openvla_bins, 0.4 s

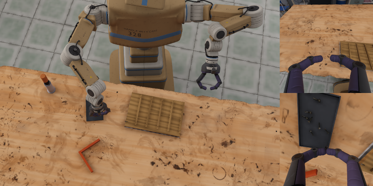R -217 123 1783, 2 42 91, 97 -22 8, 0, tips 0 -8 129, 0 6 130. L 350 -15 1637, -4 94 35, -100 -4 0, 17, tips 0 17 130, 0 -16 130. Base. Camera 1742, 2 -37 -93

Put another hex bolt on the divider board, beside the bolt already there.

192 132 125 111 90 9 0 128 128 128 128 128 128 128 128 128 128 128 128 34 128 128 128 128 128 128 128 128 128
